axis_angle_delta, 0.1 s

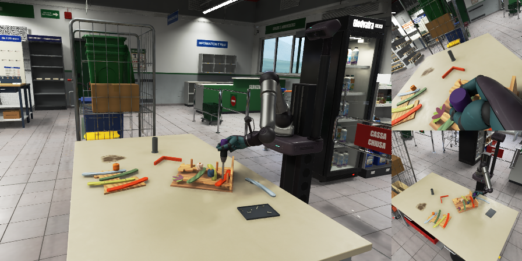R 594 180 203, 83 -24 -51, -28 -96 -1, 0, tips 17 43 121, 23 58 124, 6 57 124, -10 44 56, -22 42 51. Base. Camera 1220 1292 573, -40 -89 -22, -92 40 3

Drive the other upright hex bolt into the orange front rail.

position: 0.0 0.0 -0.3; rotation: 1.00 0.01 0.07 0.2; thumb: 0.1 1.8 -0.8; index: -0.1 -0.9 -0.3; middle: -0.1 -0.8 -0.4; ring: 0.0 0.0 -0.1; little: 0.1 0.0 0.0
